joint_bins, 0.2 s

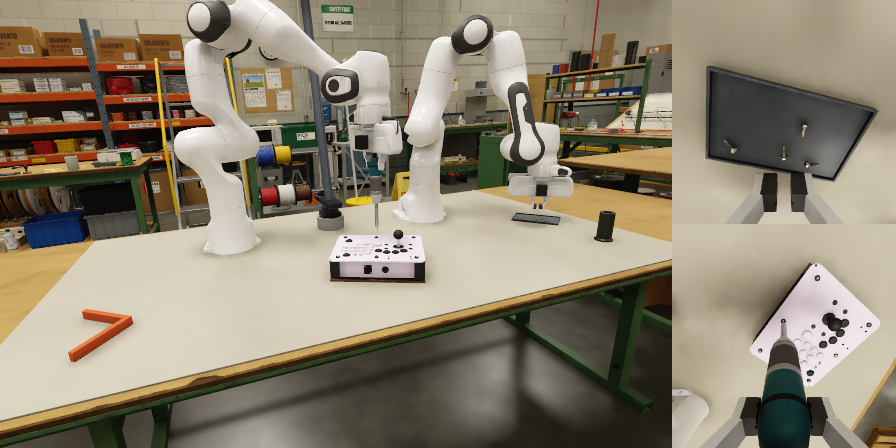R joints 18 -8 36 136 6 50 -50, 338 34 1029, 0 0 -100, 98 17 0, 34. L joints -44 13 -10 156 11 11 77, 275 689 816, 0 0 -100, 62 78 0, 10. Camera 1278 -384 1172, -91 29 -29, 32 95 -5

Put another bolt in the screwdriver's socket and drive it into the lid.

128 128 128 128 128 128 128 0 128 128 128 128 128 128 128 31
